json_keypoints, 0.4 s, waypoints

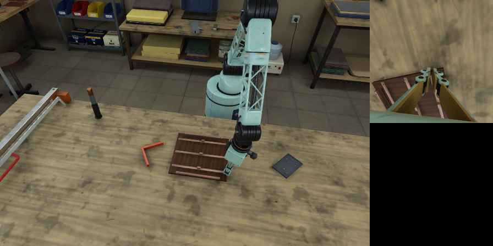R 475 -484 39, -15 -3 -99, 34 -94 -3, 6. Base. Camera 912 -1122 1120, -56 45 -70, 63 78 0
{"arm": {"points": [493.4, -480.5, 157.1, 470.7, -471.5, 38.8, 479.6, -496.3, 38.2]}, "base": [0.0, 0.0, 0.000]}

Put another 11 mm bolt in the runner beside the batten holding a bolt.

{"arm": {"points": [493.0, -480.7, 152.5, 470.2, -471.4, 34.3, 479.5, -497.1, 33.6]}, "base": [-0.2, -0.2, 0.000]}
